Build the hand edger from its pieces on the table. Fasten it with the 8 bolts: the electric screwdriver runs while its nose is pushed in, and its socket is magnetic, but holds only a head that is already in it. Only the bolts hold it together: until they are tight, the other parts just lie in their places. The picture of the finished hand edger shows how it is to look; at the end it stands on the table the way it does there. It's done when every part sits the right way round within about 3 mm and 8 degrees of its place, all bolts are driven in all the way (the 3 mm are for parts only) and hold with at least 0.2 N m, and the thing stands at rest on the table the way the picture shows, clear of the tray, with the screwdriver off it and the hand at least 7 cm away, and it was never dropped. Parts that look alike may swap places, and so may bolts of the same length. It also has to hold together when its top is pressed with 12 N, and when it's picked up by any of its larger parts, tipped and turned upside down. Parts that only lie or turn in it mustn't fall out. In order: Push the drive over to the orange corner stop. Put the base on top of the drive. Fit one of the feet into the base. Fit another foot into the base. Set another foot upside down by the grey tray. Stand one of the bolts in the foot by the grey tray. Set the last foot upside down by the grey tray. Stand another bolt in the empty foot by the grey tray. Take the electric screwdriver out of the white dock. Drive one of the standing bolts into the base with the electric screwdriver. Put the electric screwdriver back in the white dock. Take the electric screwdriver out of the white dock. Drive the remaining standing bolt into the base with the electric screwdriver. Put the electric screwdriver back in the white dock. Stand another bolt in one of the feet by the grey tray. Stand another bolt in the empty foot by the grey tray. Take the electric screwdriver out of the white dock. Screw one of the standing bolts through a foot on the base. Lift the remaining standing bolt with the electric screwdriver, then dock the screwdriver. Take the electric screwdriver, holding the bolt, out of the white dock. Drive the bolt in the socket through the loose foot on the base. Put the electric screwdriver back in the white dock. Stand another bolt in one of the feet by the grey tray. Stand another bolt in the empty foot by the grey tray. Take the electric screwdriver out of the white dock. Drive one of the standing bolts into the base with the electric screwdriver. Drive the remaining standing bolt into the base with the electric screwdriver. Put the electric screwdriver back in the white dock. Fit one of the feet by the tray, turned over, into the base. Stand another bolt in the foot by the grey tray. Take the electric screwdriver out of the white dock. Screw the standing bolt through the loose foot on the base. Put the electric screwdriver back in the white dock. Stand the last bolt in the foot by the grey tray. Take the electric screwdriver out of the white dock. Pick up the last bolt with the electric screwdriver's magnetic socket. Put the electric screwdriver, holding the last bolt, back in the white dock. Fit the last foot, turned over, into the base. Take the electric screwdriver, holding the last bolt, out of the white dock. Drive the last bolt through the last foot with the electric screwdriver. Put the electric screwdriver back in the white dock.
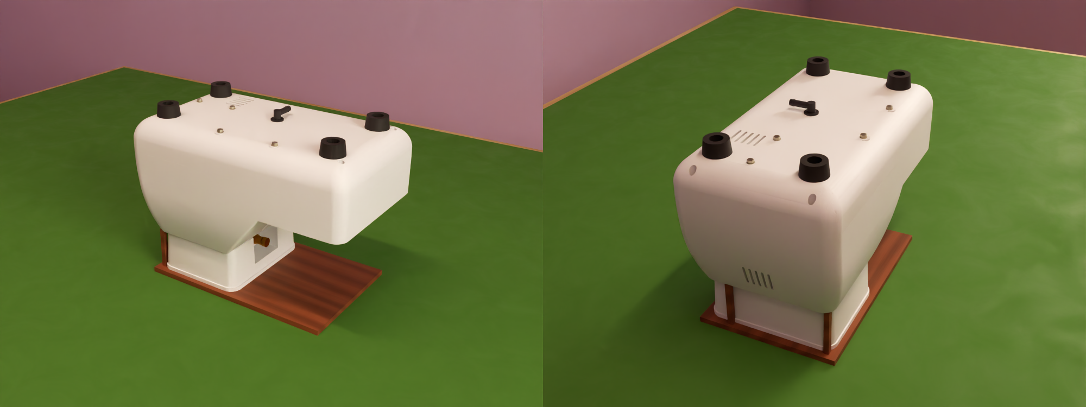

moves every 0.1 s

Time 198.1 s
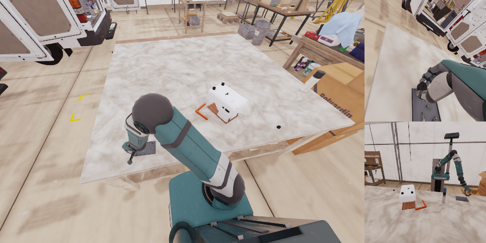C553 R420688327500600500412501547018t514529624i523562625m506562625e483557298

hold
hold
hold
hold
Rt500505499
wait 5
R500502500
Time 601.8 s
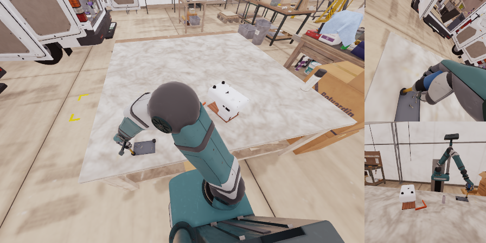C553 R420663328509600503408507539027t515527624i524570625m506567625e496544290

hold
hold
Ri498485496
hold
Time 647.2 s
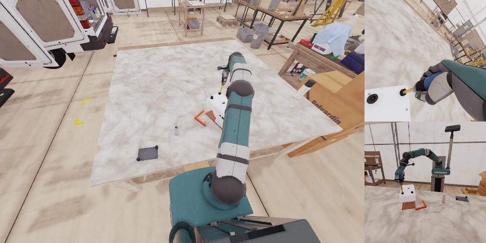C553 R582643454504600492517507598028t516526624i524568625m507569625e557581344

R501500502
R499500502
R498500501
R498500500
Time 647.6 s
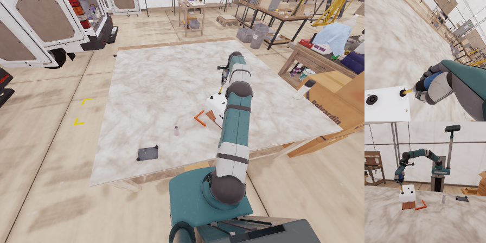C553 R582643455504600492517508598028t516526624i524568625m507569625e557583344

R498500499
R499500499
hold
R500499500
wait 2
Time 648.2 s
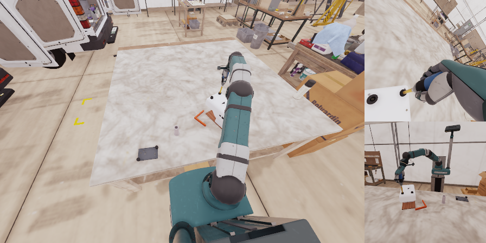C553 R582643454504600492517507598028t516526624i524568625m507569625e556582344

Rm499489497
hold
R499500500
R500502500
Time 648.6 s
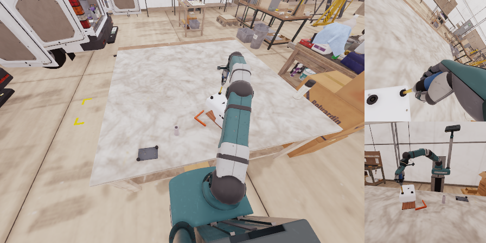C553 R582643454504600492517507598028t516526624i524568625m506568625e556582344

R500504500m500489496
R500505500t503528490
R499505500
R500505500
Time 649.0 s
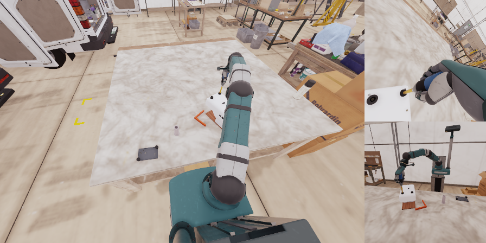C553 R582644455504600492517507598028t516526624i524568625m506568625e556582344

R500505500
Rt502529490
R500505500
R500506500
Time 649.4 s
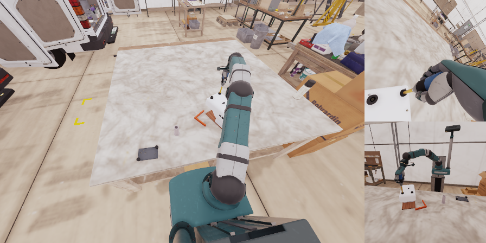C553 R582644455504600492517507598028t515526624i524568625m506569625e557582344

hold
R500506500
hold
R500506500
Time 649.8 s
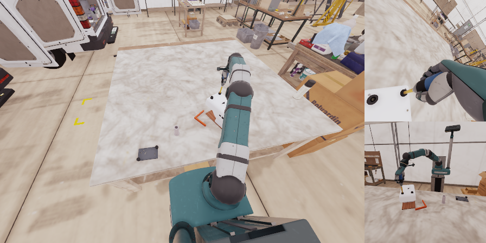C553 R582644455504600492517507598028t514526624i524568625m506569625e557582344

Rt504528490
R500506500i498485496
hold
Rt505529490
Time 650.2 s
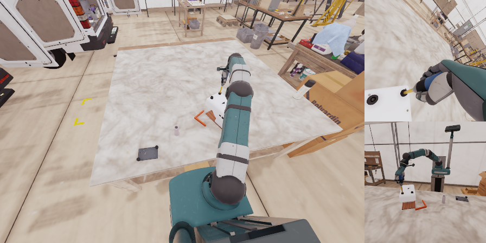C553 R582645455504600492517507598028t514526624i524568625m506568625e557582345

hold
hold
hold
R500506500
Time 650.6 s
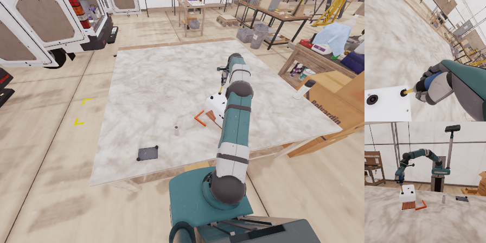C553 R582645455504600492517507598028t515526624i524568625m506568625e557582344

hold
R500507500
hold
hold
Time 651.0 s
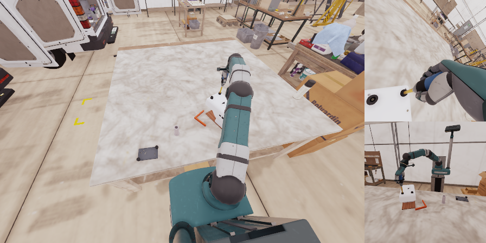C553 R582645455504600492517507598028t515526624i524568625m506568625e557582345

hold
hold
hold
hold
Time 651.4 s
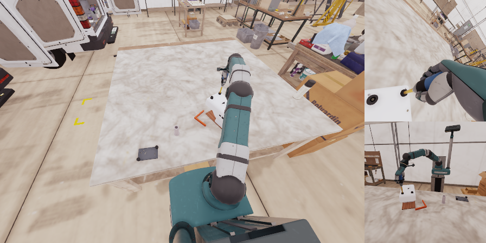C553 R582645455504600492517507598028t515526624i524568625m506568625e557582345

R500506499
R500507499
hold
R500506500
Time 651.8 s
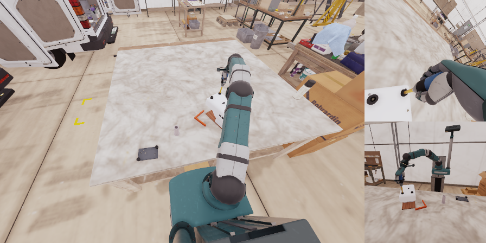C553 R582645455504600492517507598028t515526624i524568625m506568625e557582344

hold
R500507500
hold
hold
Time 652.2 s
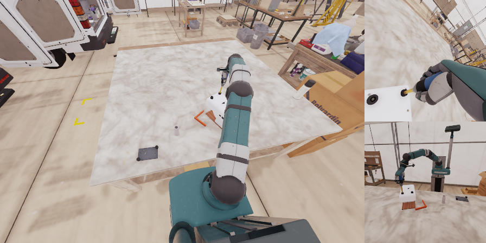C553 R582645455504600492517507598028t515526624i524568625m506568625e557582345

hold
hold
R500507500
hold
